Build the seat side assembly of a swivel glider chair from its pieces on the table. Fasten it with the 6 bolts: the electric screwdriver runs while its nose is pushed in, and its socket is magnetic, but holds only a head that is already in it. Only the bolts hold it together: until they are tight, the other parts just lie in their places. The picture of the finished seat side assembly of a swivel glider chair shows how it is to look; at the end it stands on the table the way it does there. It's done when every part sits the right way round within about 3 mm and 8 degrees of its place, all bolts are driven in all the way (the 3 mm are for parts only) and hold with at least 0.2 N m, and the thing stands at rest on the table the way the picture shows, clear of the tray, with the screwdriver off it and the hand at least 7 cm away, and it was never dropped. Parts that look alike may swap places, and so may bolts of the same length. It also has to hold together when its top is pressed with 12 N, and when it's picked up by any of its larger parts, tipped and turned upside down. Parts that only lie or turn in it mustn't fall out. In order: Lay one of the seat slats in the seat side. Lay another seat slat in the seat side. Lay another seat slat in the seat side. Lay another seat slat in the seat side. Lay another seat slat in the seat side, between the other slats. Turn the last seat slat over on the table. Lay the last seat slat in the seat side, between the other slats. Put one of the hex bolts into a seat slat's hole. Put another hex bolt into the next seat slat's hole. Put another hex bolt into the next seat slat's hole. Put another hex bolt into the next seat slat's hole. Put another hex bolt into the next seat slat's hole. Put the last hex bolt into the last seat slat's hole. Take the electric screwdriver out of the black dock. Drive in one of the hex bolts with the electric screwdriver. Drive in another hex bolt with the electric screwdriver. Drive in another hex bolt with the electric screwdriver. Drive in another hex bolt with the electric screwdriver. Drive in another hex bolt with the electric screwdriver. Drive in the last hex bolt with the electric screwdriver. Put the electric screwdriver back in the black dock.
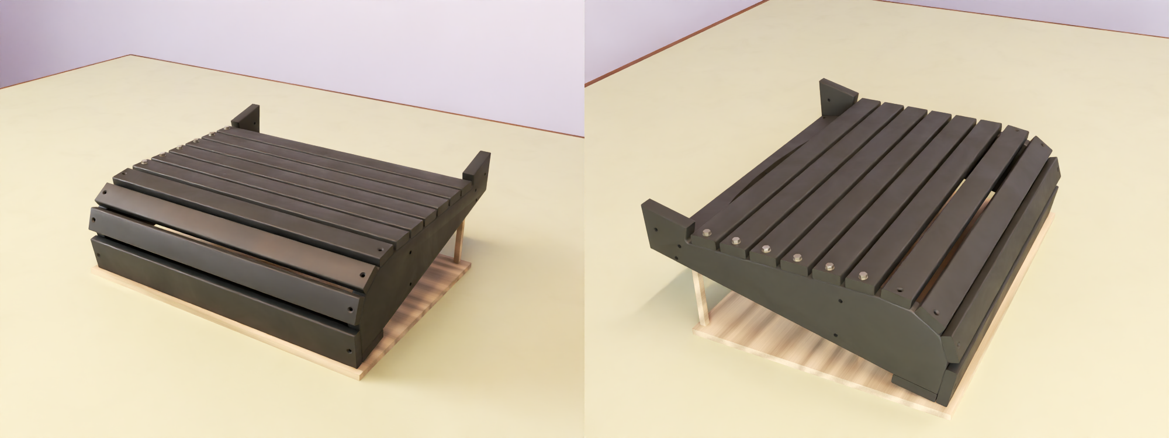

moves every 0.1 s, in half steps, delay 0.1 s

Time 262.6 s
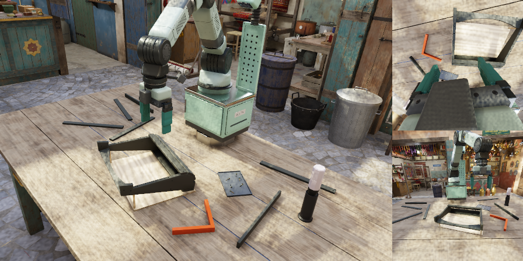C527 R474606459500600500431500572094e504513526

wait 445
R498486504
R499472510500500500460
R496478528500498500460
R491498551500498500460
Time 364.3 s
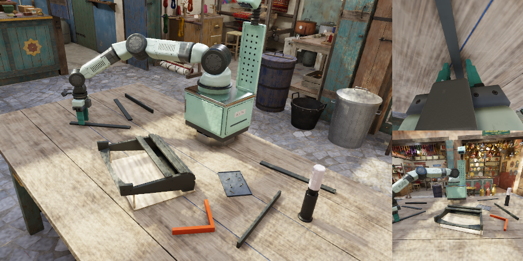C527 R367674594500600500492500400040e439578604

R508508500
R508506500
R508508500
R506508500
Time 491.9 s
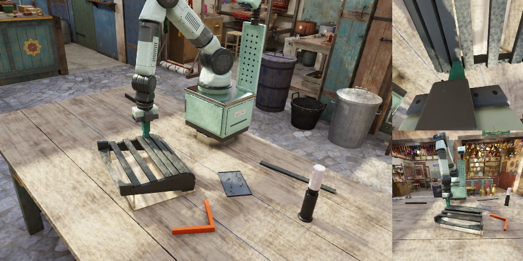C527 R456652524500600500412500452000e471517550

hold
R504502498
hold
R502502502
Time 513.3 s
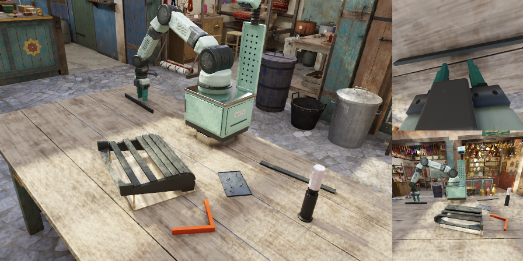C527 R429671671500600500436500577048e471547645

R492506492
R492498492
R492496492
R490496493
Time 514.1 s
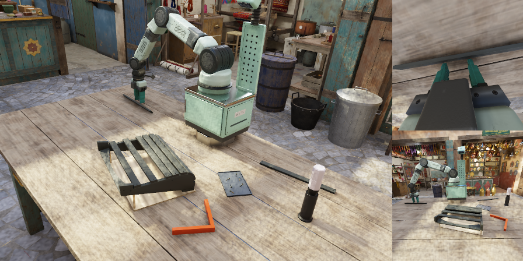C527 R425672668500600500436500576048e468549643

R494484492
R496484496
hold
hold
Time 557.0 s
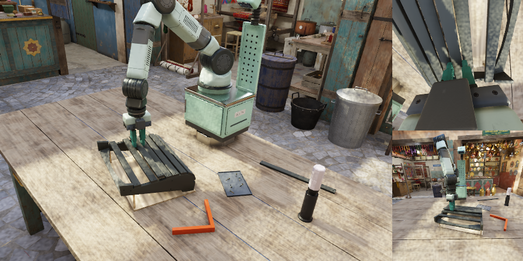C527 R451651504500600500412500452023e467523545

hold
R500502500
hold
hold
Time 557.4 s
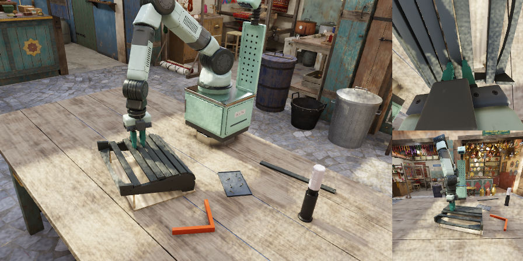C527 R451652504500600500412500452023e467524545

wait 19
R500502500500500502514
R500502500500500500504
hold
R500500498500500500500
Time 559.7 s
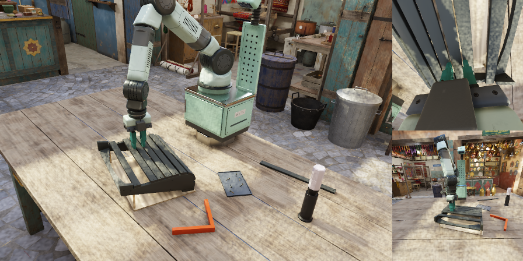C527 R451652504500600500412500452034e467524544

R500500500
R500496500
R500494500
R500492500
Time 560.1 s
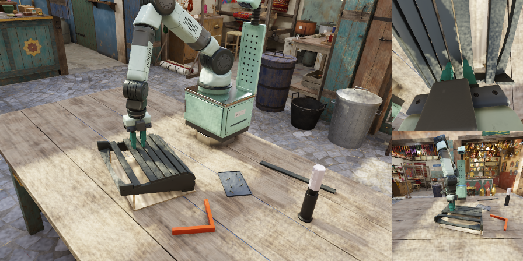C527 R451652504500600500412500452027e467524544

R498490504500500500473
R491494517
R484498531
R478500541
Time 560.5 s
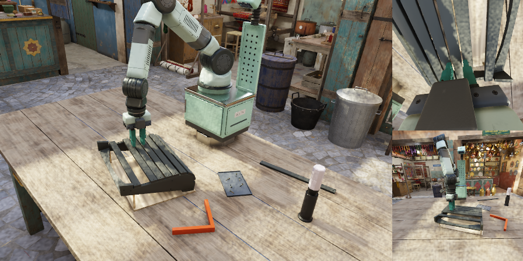C527 R450650505500600500412499452025e467522546

R475500547
R476502541
R482502531
R489504521
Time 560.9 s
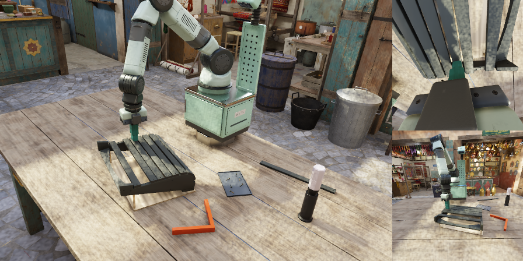C527 R445650515500600500412500452000e465522552

R495506510
hold
hold
hold
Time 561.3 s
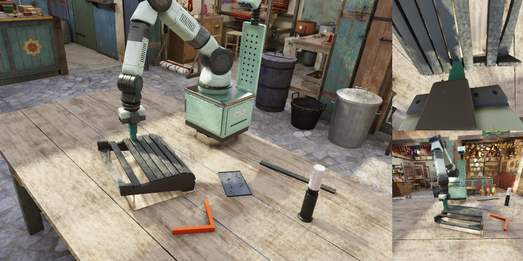C527 R444651517500600500412500452000e464522554

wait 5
R500502500
R500506500
R500508500
R500506500
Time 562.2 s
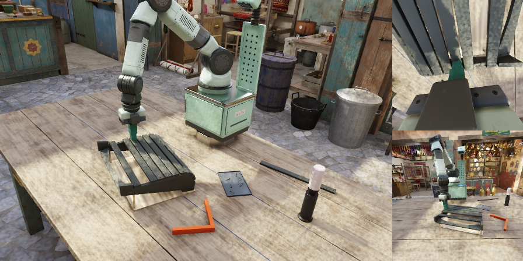C527 R444652517500600500412500452000e464522554

R500504500
hold
R500504502
R498504502
R498502502
R498502500
R500502498
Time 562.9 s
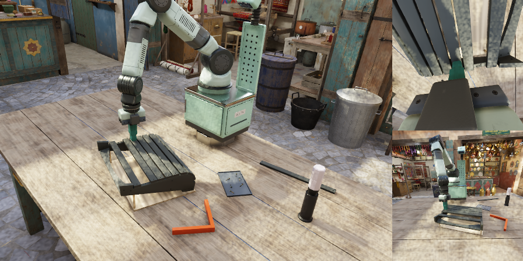C527 R444652518500600500412500452000e463523553

R502502496
R504504496
R504502500
hold
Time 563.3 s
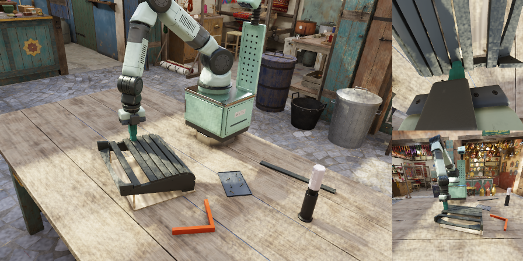C527 R444652517499600500412499452000e464523553

R502502504
R498504502
hold
R498502500
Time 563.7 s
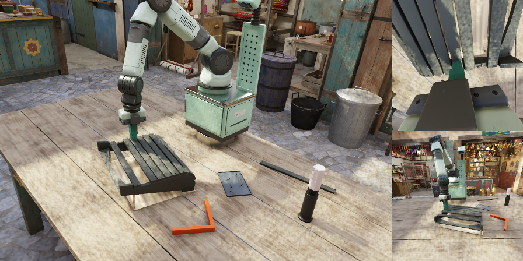C527 R444652518500600500412500452000e464523553

R498502498
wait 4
Re504500492
hold
hold
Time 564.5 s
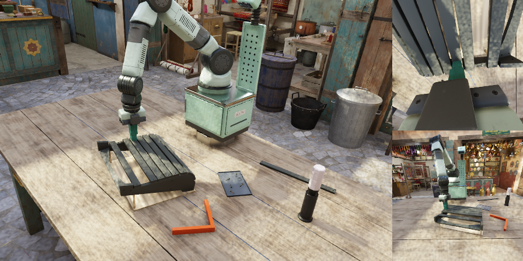C527 R444652518500600500412500452000e464523553

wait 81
R500500498
R504486498
R512468499500498500540
R534462494500498500540
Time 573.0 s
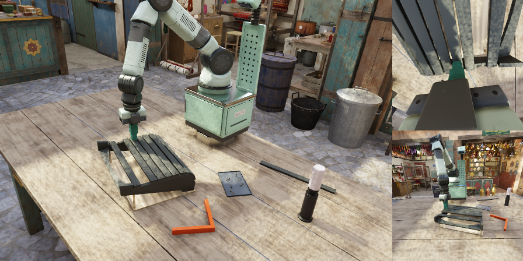C527 R445650517500600500412500452000e465522553

R557470487500496500540
R579480482500494500540
R591486481500494500533
R599484479500494500500
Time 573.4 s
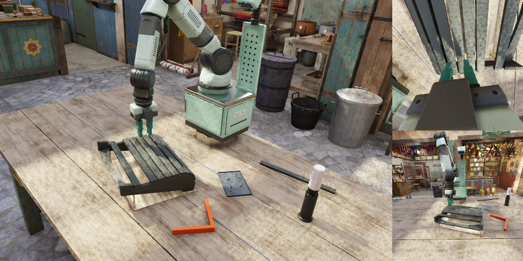C527 R458644514500600500414499449036e473515552

R603482476500494500500
R599484477500494498500
R599488479500494498500
R601490479500494500500
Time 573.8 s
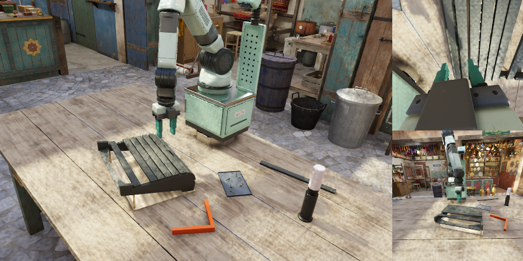C527 R480641509500600500416500445048e486509545

R607492476500494500500
R607494476500494498500
R607494478500492498500
R603496478500492500500
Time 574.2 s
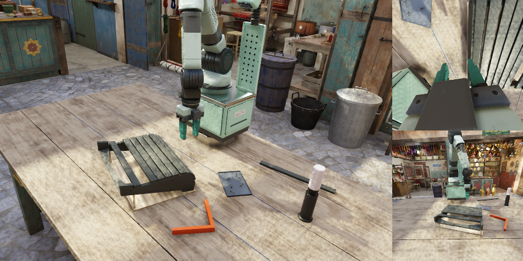C527 R503639504500600500419500442048e499506538

R601500479500494500500
R601502479500494498500
R603504478500494498500
R601506479500494500500
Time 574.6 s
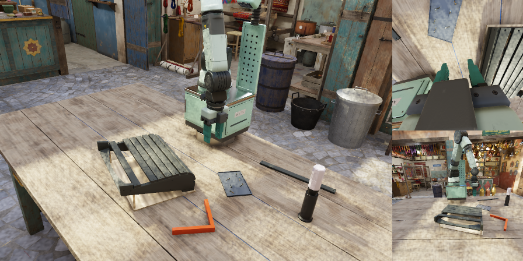C527 R526639499500600500422500437048e513506532

R599506479500494500500
R601502479500492500500
R605498476500492498500
R605496478500494498500
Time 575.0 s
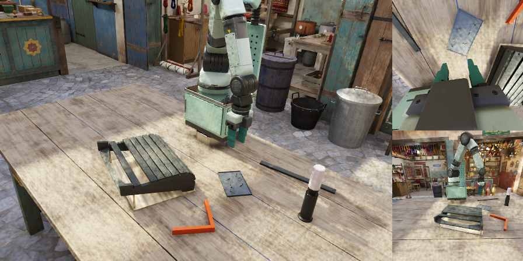C527 R548640494499600500425499433048e526508527

R605498478500494500500
R601500479500494500500
R603502478500494498500
R603506478500494498500
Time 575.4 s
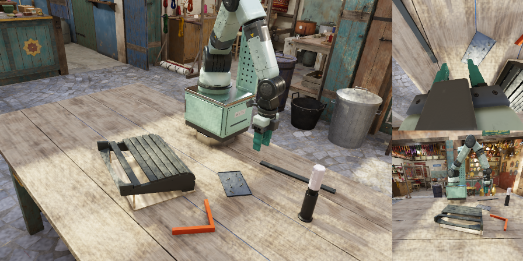C527 R570639490500600500428500430048e537512523

R601512479500492500500
R599520479500492500500
R597526477498494500500
R595532479498494500500
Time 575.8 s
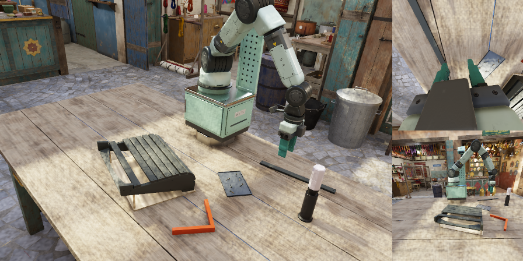C527 R592643485500600500432500426048e550520517

R595536481500494498500
R593544481500494498500
R591550481500494500500
R589552481498494500500
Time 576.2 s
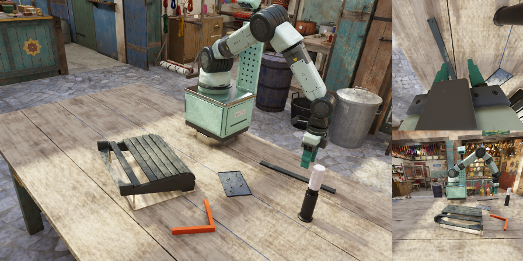C527 R613651480500600500436500424048e563533512

R589552481498494498500
R585548481500496498500
R585548481500496500500
R563548485498496500500
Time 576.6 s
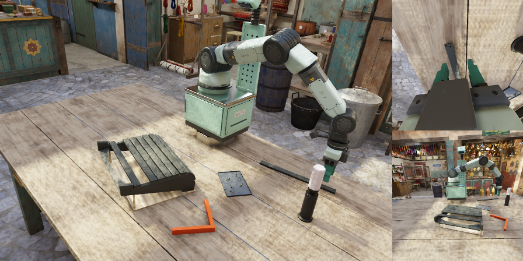C527 R632662476500600501438500421048e576551510

R546552490498496498500
R522542493
R508530498
R502518500
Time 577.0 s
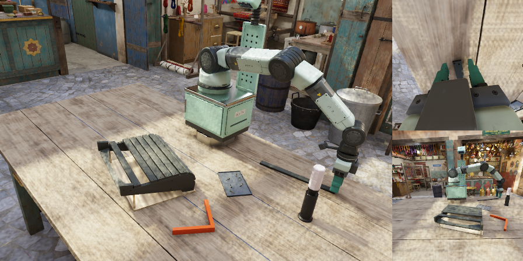C527 R640672474500600500440500420048e584566510

hold
hold
hold
hold
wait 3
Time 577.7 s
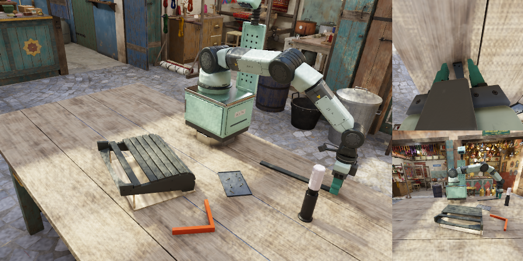C527 R640674474500600499440500420048e584567510

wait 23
R500500500500500500497
R500502500500500500509
R500508500
R500510500500500500509
R500512500
R500510502
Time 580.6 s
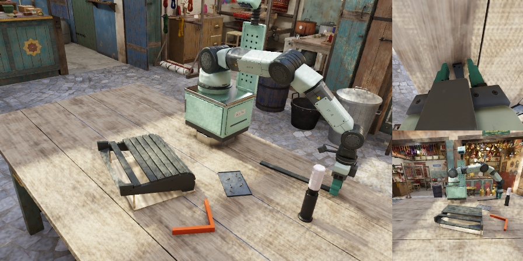C527 R640675474500600499440500420046e584568510

R500510502500498500497
R500508500500498500496
R500506500
R500504500500500500497
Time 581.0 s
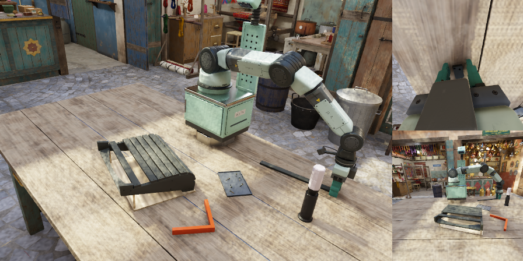C527 R640677474500600499441500419042e585570510

R500504500
R500506500
R500500500
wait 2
R500500500500500500503
R500500500500500500503
R500500500500500500503
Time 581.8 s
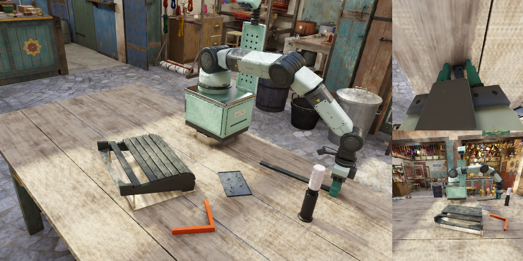C527 R640677474500600500441500419039e585570510

R500500500500500500497
R500498500
R500496500
R500498500500500500497
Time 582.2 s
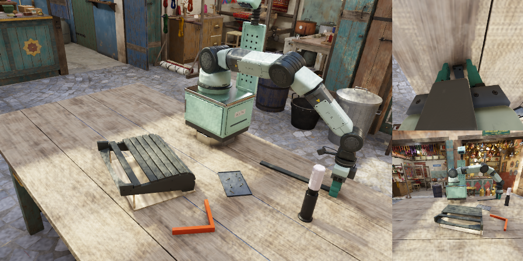C527 R640677475500600500441500419039e585570510

hold
R500500500500500500497
hold
R500500500500500500497
